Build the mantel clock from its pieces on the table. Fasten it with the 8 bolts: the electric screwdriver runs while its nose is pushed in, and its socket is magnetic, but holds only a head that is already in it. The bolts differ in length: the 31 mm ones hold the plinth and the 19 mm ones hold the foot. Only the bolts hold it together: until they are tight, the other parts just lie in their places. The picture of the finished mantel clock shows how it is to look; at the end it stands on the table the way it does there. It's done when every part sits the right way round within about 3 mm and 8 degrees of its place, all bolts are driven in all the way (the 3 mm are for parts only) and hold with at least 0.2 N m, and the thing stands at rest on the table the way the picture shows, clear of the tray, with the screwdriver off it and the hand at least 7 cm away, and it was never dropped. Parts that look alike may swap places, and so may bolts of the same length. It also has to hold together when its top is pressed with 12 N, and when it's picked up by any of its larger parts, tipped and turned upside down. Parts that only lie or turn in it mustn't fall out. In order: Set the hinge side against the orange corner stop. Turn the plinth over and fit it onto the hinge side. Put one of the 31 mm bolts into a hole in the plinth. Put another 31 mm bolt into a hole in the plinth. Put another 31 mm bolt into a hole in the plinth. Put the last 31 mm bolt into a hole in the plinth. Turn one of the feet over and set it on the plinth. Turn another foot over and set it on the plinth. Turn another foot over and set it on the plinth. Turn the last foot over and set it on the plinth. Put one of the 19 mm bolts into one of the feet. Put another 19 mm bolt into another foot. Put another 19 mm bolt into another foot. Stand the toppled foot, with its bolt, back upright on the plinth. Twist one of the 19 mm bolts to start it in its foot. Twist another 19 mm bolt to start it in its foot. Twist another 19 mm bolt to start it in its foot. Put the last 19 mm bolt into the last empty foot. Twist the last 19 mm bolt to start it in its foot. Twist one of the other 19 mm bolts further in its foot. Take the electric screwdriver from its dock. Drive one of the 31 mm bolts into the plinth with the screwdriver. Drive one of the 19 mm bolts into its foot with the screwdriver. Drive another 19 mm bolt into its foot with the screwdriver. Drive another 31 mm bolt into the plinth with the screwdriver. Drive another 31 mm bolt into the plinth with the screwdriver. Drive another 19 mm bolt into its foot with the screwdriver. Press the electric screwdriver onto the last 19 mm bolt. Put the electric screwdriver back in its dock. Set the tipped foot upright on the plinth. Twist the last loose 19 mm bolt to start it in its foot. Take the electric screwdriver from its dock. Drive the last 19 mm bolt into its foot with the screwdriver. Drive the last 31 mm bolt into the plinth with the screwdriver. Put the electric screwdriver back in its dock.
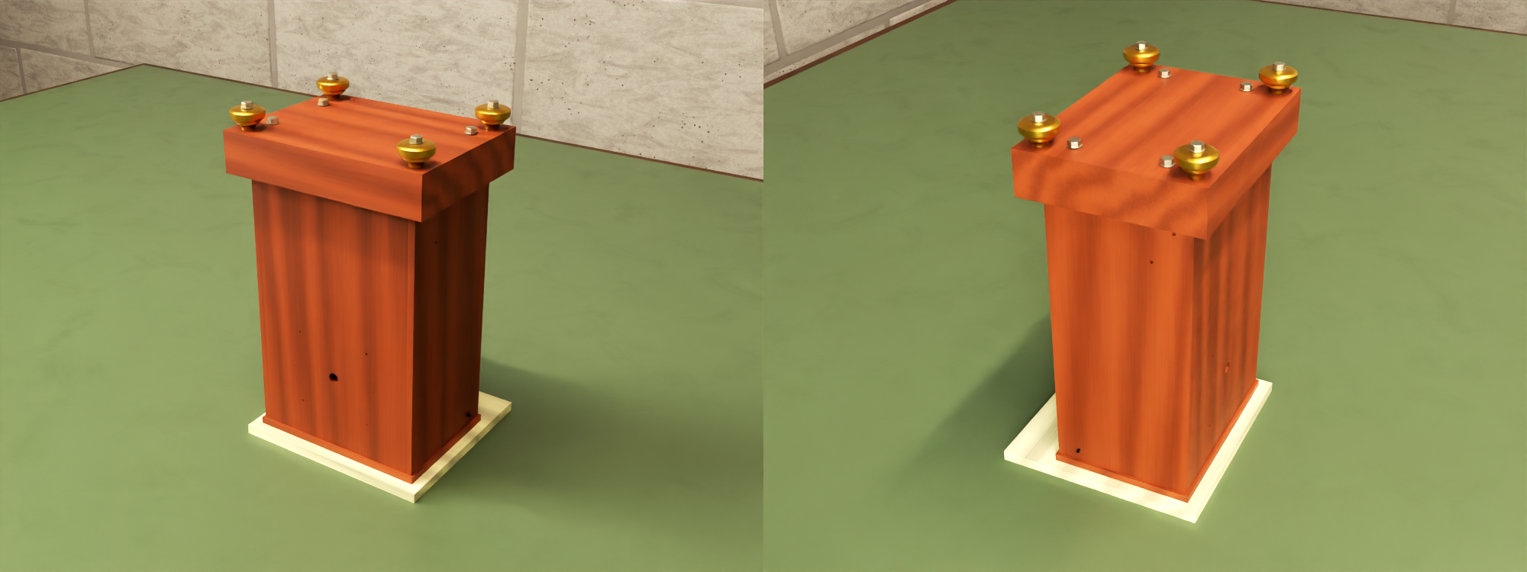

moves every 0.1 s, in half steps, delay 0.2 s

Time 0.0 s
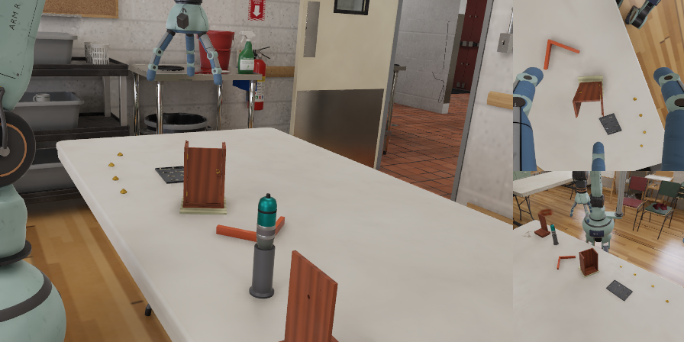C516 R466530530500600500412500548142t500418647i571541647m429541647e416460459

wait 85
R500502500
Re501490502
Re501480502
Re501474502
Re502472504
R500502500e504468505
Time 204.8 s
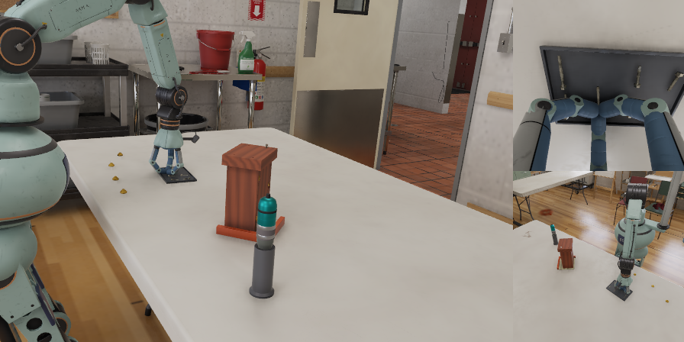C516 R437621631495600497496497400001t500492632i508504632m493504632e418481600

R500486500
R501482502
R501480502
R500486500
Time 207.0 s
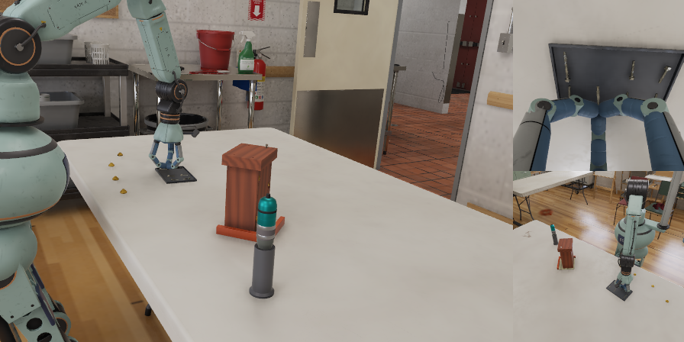C516 R437616631495600497496497400001t500492632i508504632m493504632e417477598

hold
hold
hold
hold
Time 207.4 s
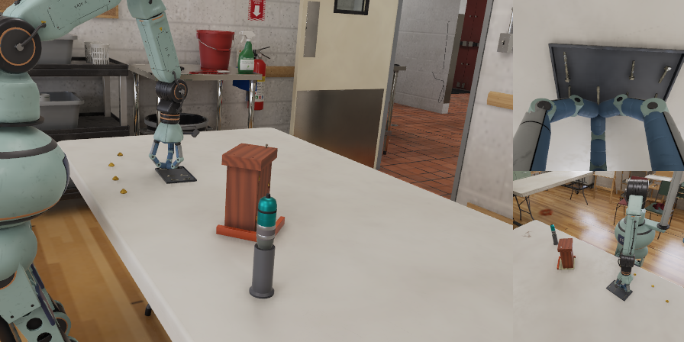C516 R437616631495600497496497400000t500492632i508504632m493504632e417477598

hold
hold
Rm506497496
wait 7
R505490496497496499500
R510476489496492500500
R521468478493486499500t500504497
R529468466488478498500
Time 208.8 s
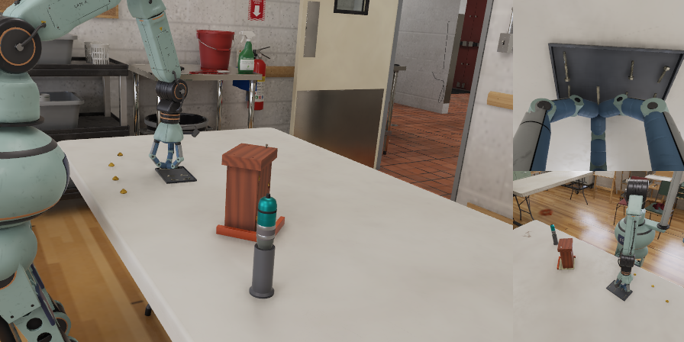C516 R438614630495600496498496400000t500492632i508504632m493504632e416475597

R535466459486472497500
R537464456483470496500
R539462453483470496500
R537464454481470497500
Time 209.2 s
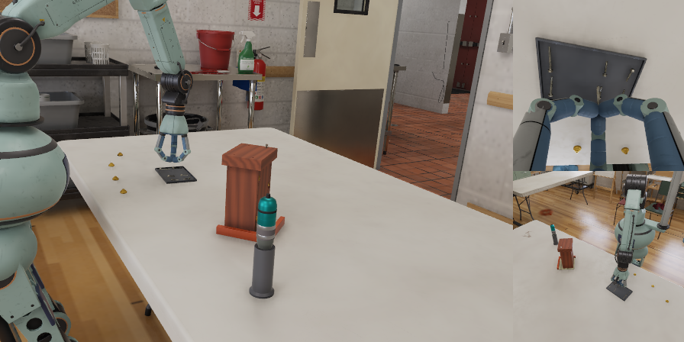C516 R445607622498599487515488402000t500492632i508504632m493504632e417470593

R536464456480470498500
R535466459479470496500
R535466459479472496500
R532466458479474496500
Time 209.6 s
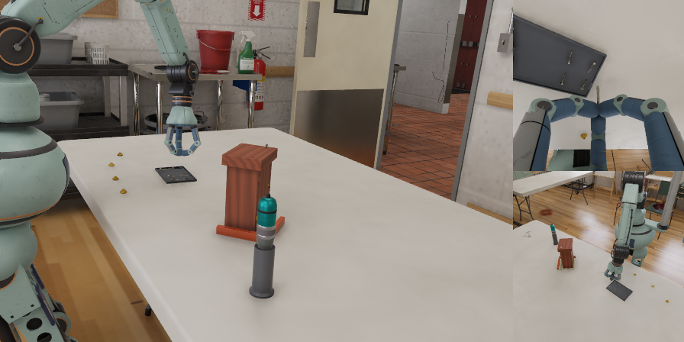C516 R453598611504596474537474411000t500492632i508504632m493504632e417467590

R532466458477472497500m505497497
R531468461475472498500
R531468461474474496500
R532466458474476496500
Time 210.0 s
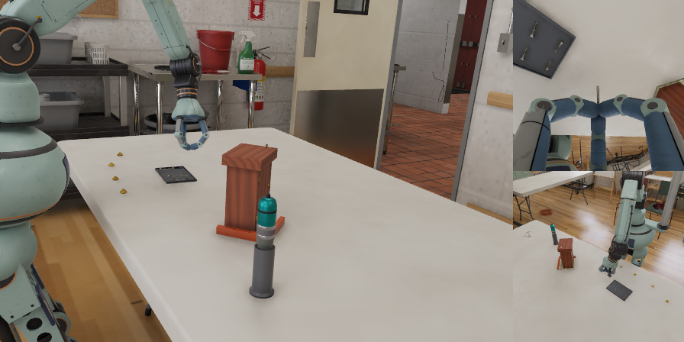C516 R461591601514591460554460426000t500492632i508504632m493504632e417464587

R532466458473476498500
R533468460473476498500
R534468462473478498500
R533466460471480497500
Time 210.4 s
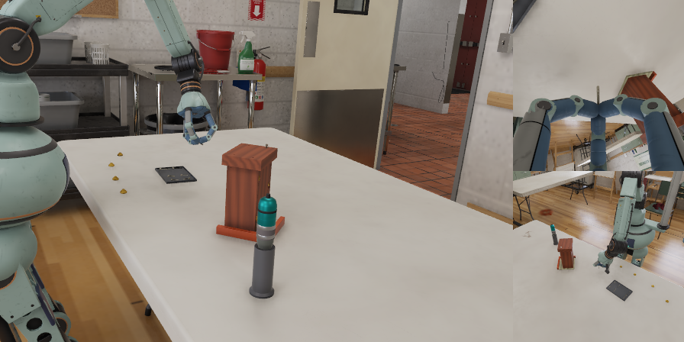C516 R468583592524582447566447447000t500492632i508504632m493504632e417463586

R533466460471480497500
R533468460471480499500
R533468460470482500500
R533468460469482498500
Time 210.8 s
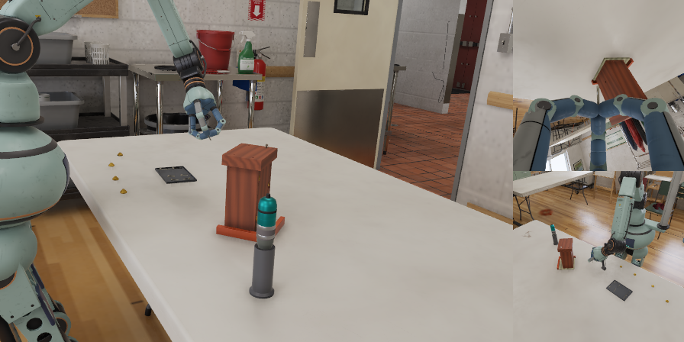C516 R476575582534569436572437471000t500492632i508504632m493504632e418463585

R535470459467482499500
R534474457468486501500
R535478454466486502500
R536480452466486502500
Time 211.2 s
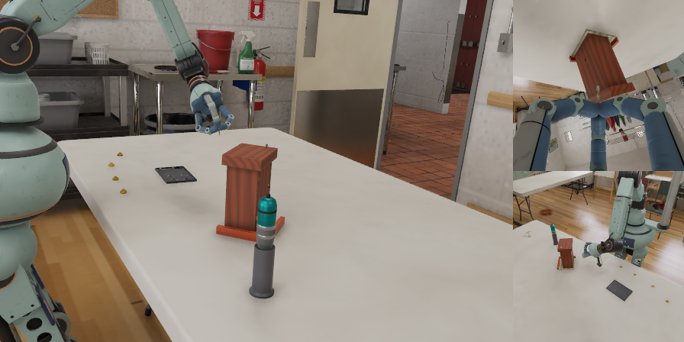C516 R483568573543553427575434496000t500492632i508504632m493504632e421464584

R536482452466488502500
R537484454466490502500
R539486453466490502500
R537490454467492503500
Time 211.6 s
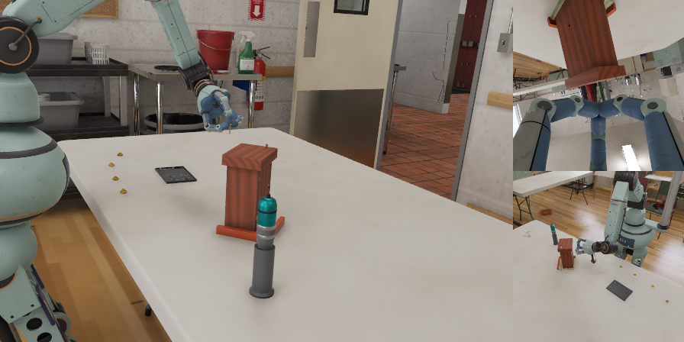C516 R492563562549534420576437520000t500492632i508504632m493504632e426469582

R535490454470494502500
R532492458474494500500
R525498467478496501500
R516510478485498500500
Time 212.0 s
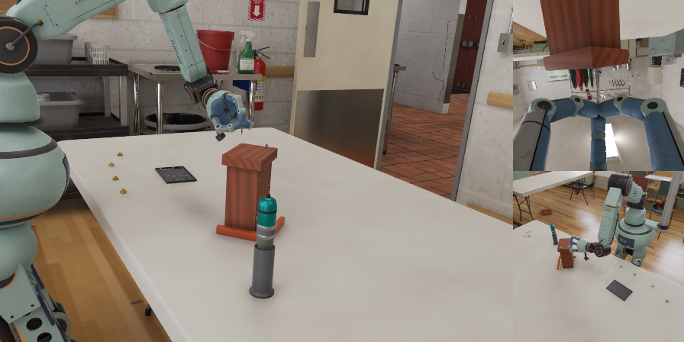C516 R500560552553516417575446537000t500492632i508504632m493504632e433474579

R510512487491498499500
hold
hold
hold
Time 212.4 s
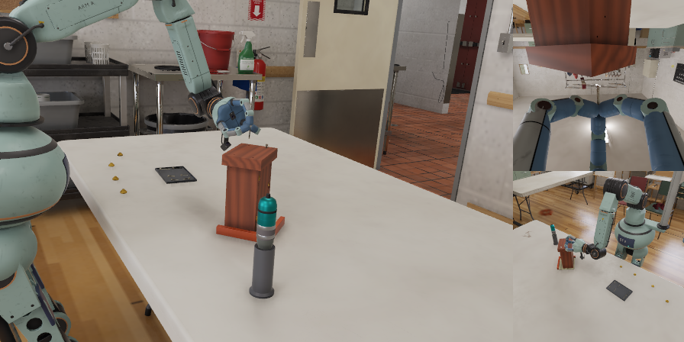C516 R503561547554508416575450544000t500492632i508504632m493504632e436479578

hold
hold
hold
Ri494496495
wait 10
R500502500i494497496m506497495
R498504501
R499504503
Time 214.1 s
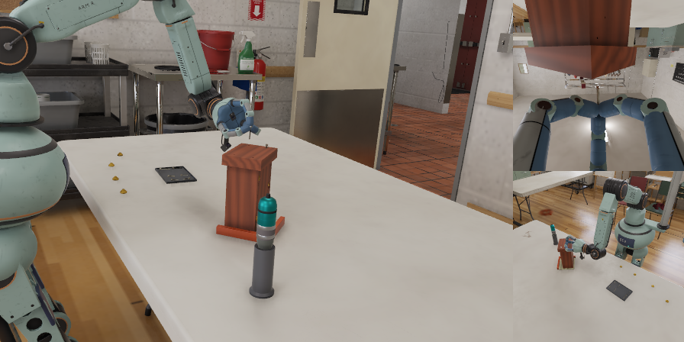C516 R503561547554508416575450544000t500492632i508504632m493504632e436479578

hold
hold
hold
hold
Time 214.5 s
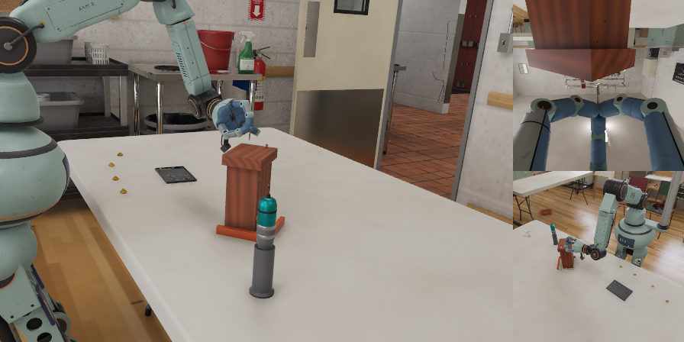C516 R503562548554508416575450544000t500492632i508504632m493504632e436479579

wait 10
R500502500
R499506498
R501510497497500499500
R501510497
R500508500
R500508500
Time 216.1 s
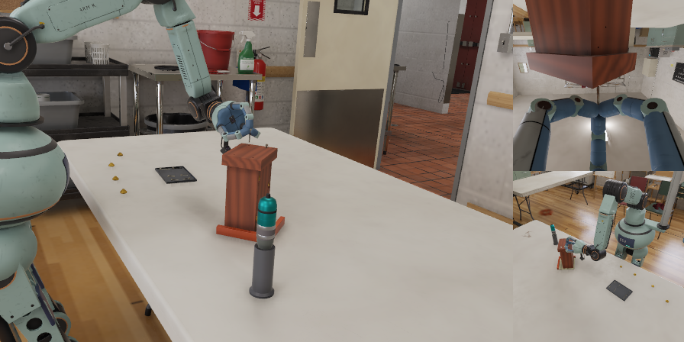C516 R503563547554507416575450544000t500492632i508504632m493504632e437481579

R500508500
R500506500
R500504500
hold
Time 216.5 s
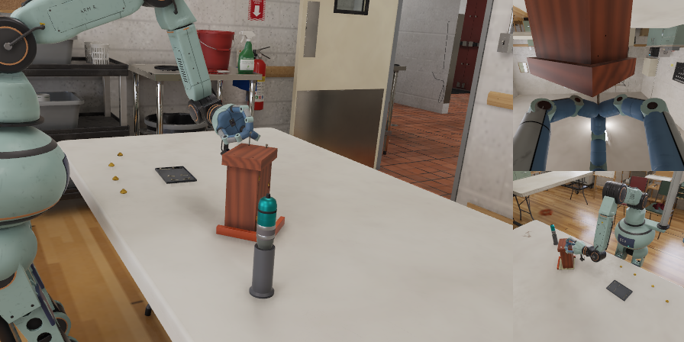C516 R503565547554507416574450544000t500492632i508504632m493504632e437482579

R500504500
hold
hold
hold
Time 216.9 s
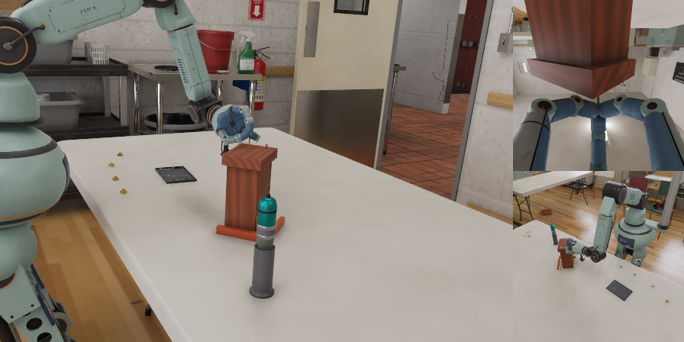C516 R503566547554507416574450544000t500492632i507504632m493504632e437483579

hold
hold
hold
hold
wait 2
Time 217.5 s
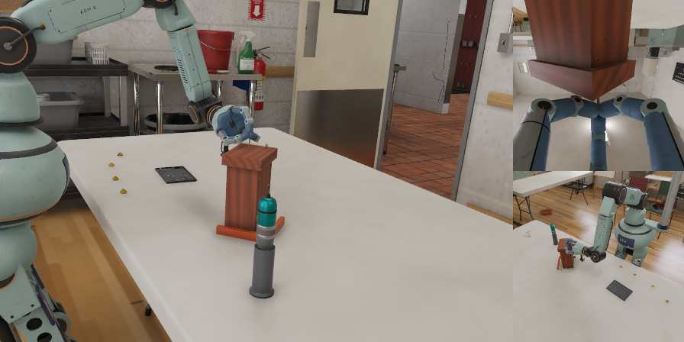C516 R503565547554507416574450544000t500492632i507504632m493504632e437483579

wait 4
R500502500
hold
Rt500503498i496498497m505497497
Rt500501499i499499499m502499499
Rt500499500i501501500m499501500
Rt500497500i502501500m497502500
hold
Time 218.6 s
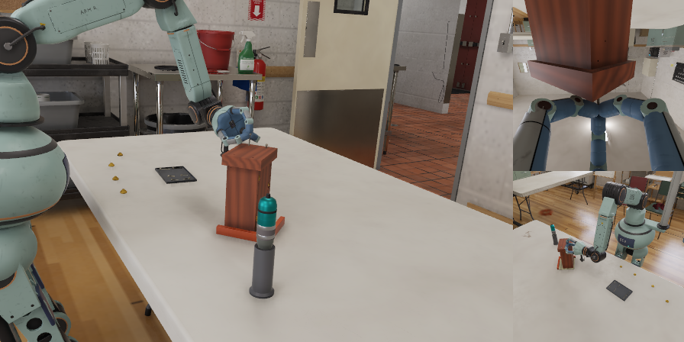C516 R503566547554507416574450544000t500492632i507504632m493504632e437483579

Ri502501500m498501500
Rt500495500i504503500m496502500
R500498500t500496501i504503501
R500496500t500496501
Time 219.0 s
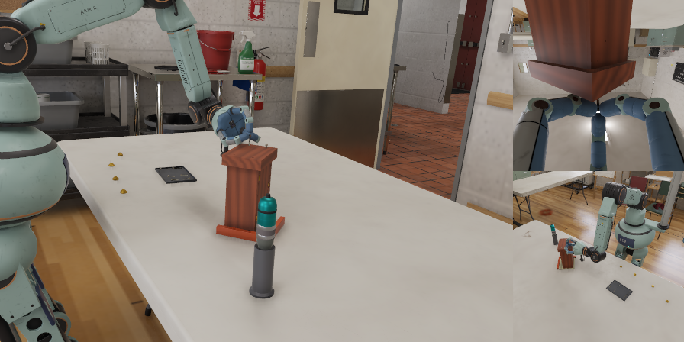C516 R503566547554507416574450544007t500488632i510505632m490506632e437483579

R500496500m498501501
R499494503
R496492506
R494490507
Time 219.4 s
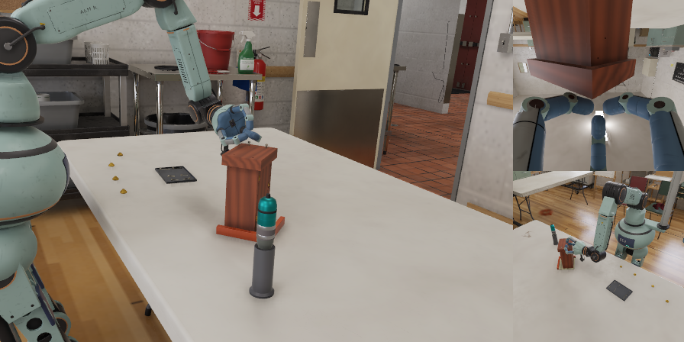C516 R503565547554507416574450544014t500485633i513508633m487507632e437482579

R493488509
R493486509
R494490507
hold
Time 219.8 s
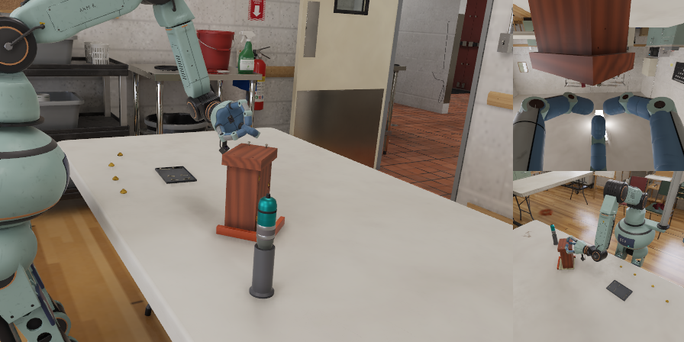C516 R502562549554507416574450544014t500485633i513508633m487508633e435480580

hold
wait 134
R498498505
R489492520502502499500
R480492535508502499500
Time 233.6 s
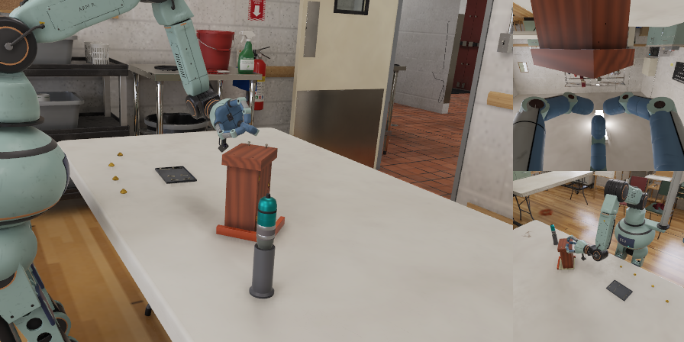C516 R501562550554507416574450544015t500485633i513508633m487508633e435480580

R471504545521504498500
R465516550529506496500
R465522550532508497500
R465526550535510496500
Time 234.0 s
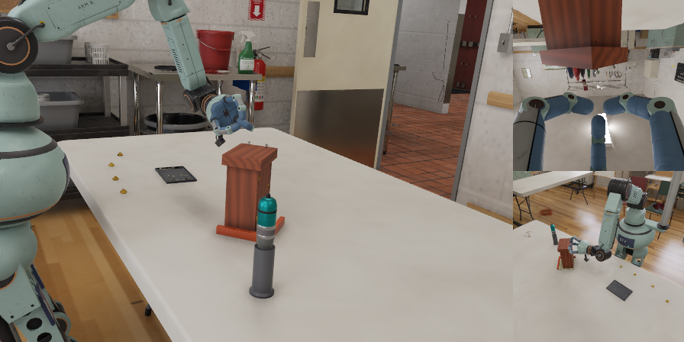C516 R496562558553515416574444537015t500485633i513508633m487508633e430476585

R468524551535512496500
R468524551533512497500
R467528549533514497500
R469530548535514496500
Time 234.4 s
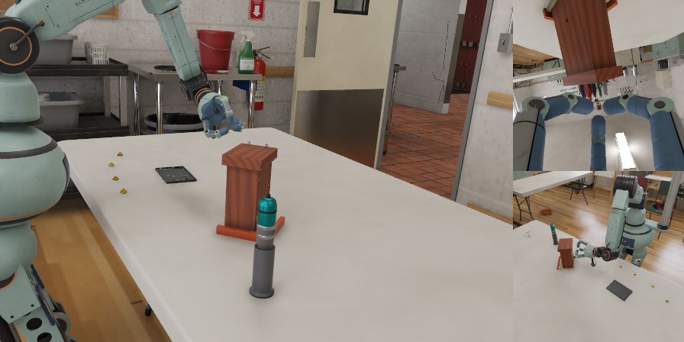C516 R488568569547534419574435516015t500485633i513508633m487508633e424473588

R472528547534514498500
R472524547534516498500
R470524548534518498500
R469524548532518499500
